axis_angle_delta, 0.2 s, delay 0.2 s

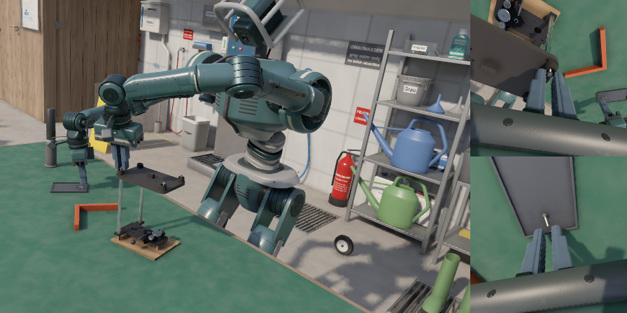R 418 -384 792, -12 7 -99, -49 -87 0, 10. L 501 -29 980, -22 -12 -97, 50 -87 0, 9. Base. Camera 1056 824 1348, -73 -62 -30, -67 73 13

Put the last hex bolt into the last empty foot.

right position: 0.0 0.0 0.0
left gripper: 1.6
base: 0.0 0.0 0.0
